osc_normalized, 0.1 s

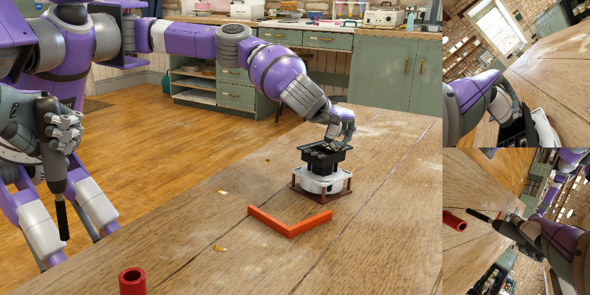R 572 -349 1048, 84 40 -38, -48 86 -15, 0, tips 65 96 79, 21 36 81, 5 32 72, -11 30 67. L 679 306 872, 2 31 -95, -25 -92 -30, 0, tips 18 -41 106, 19 -53 107, 7 -45 62, -10 -43 56. Base. Camera 1017 -684 1254, -54 77 -36, 82 57 0

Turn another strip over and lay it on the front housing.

[0.000, 0.000, 0.000, 0.000, 0.000, 0.000, 1.00, 0.000, 0.000, 0.000, 0.000, 0.000, 0.000, 0.000, 0.000, 0.000, 0.000, 0.000, 0.000, 0.001, -0.001, -0.004, 0.000, 0.000, 0.000, 0.99, 0.000, 0.000, 0.000, 0.000, 0.000, 0.000, 0.000, 0.000, 0.000, 0.000, 0.000, 0.000, 0.000, 0.000, 0.000]
